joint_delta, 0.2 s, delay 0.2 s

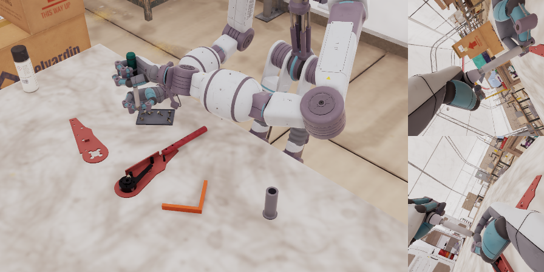R joints -5 15 -3 112 -22 2 133, 593 -202 944, 68 72 15, 73 -68 -5, 0, tips 25 50 133, 28 68 136, 9 56 79. L joints 75 28 -87 108 -49 -15 27, 663 -229 1110, 88 -48 0, 48 87 -10, 0, tips 47 -77 127, 30 -50 80, 7 -50 80. Torso joints 546. Base. Camera 1337 900 1970, -52 -54 -66, -70 71 -3

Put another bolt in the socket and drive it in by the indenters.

R500503498503500496501500t500508495i501492495m500499504 L482499514497477507500500t499497498i501491494m501498499 B500500500
